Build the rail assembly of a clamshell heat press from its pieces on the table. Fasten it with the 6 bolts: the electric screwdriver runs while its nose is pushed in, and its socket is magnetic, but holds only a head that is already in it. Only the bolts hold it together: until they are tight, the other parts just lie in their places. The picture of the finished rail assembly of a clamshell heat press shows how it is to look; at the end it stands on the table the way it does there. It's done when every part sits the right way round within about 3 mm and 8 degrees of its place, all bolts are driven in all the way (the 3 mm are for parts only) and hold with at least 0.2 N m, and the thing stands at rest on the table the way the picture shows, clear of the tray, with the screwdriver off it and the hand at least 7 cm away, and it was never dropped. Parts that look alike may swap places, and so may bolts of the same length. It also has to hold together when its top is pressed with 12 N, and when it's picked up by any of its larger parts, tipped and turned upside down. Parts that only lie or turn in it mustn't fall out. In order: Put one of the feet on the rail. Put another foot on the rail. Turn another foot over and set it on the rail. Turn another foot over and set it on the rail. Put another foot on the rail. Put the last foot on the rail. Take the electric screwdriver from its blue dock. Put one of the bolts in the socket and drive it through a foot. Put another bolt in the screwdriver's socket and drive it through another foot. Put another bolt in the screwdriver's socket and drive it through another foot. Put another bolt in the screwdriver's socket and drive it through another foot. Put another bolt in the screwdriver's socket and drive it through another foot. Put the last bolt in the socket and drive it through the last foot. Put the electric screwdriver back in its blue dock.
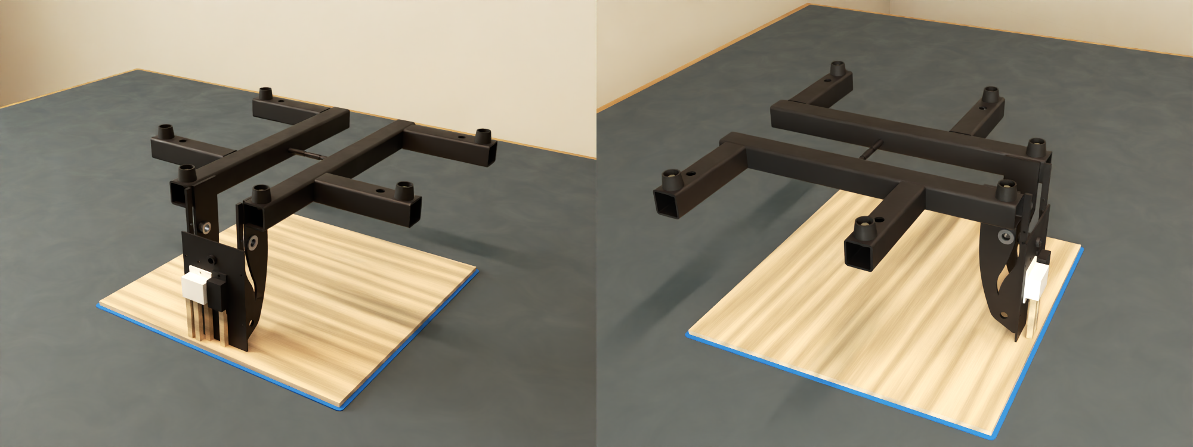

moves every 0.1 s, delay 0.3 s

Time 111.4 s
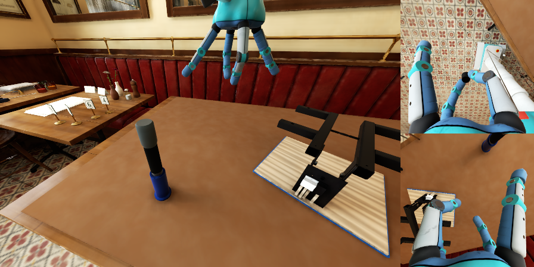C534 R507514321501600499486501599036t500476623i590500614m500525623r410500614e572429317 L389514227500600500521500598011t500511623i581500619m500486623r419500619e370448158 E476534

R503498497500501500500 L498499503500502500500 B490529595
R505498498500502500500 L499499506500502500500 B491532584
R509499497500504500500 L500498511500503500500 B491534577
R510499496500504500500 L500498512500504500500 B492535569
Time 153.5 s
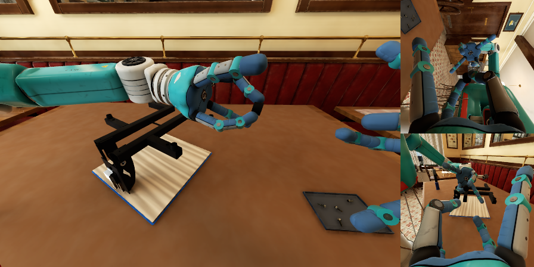C534 R548520279418523552553562558036t500475623i595500610m500525623r407500612e630458211 L514518297587514453542430557011t500511624i587500616m500486623r419500619e395505311 E528534

R540500497487502460500e483452507 L469499539515500528500
R538494494485500464500r495500495e481456507 L473500537514500526500
R535489489483498469500 L477501535513500524500
R534484483480497474500 L477502535514500525500
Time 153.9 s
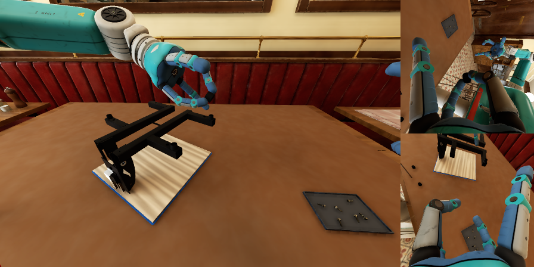C534 R565523279452572550585524547036t500475623i595500610m500525623r408500612e627438208 L498518315575553460566440545011t500511623i587500616m500486623r419500619e389479316 E528534

R533480476477495479500r497500497 L474502538515500527500
R530480469476494485500r497500497 L472503540514500527500
R528482466479495491500e503497484 L473504540514500526500
R525486468486497495500e510506477 L472505540513500523500
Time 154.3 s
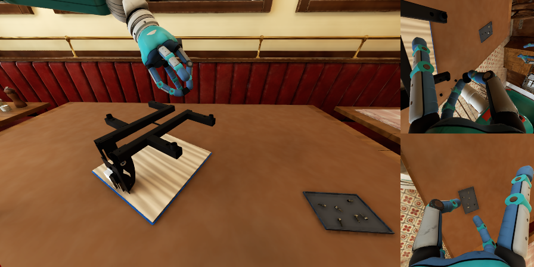C534 R583520272488596527588498547036t500475623i595500610m500525623r407500611e620426207 L488521331548584474586461534011t500511623i587500616m500486623r419500619e395470321 E528534

R521490472493499498500 L471506541511500520500
R515493479 L470507542509500516500
R508495486 L470506543506500511500
R504497492 L470507542503500506500
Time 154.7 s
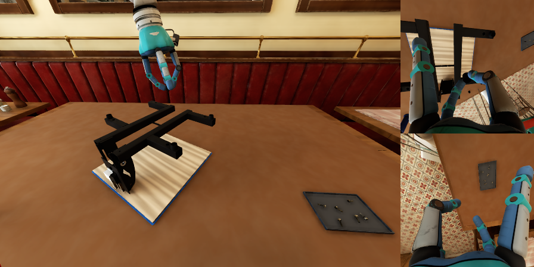C534 R595514257499600501585500553036t500475623i595500610m500525623r407500612e623427197 L475524350514599493595488529011t500511623i587500616m500486623r419500619e402466324 E528534

L470508542
L472509538
L476510532
L481511526
